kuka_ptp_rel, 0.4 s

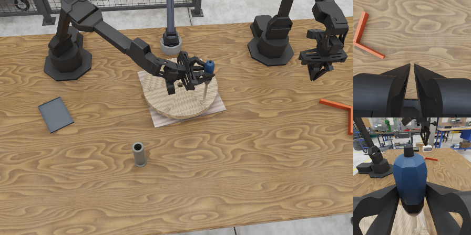R joints 50 31 72 75 45 91, 359 100 975, -11 93 -35, 99 12 0, 31. L joints 0 -7 103 0 78 0, 400 469 957, 10 0 -100, -1 -100 -1, 6. Camera 1031 -111 1744, -54 8 -84, 11 99 2

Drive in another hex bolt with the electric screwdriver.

R: PTP_REL {A1 0.06, A2 -0.11, A3 -0.28, A4 -0.17, A5 0.16, A6 0.41}
R: GRIP(21.2)
L: GRIP(6.3)
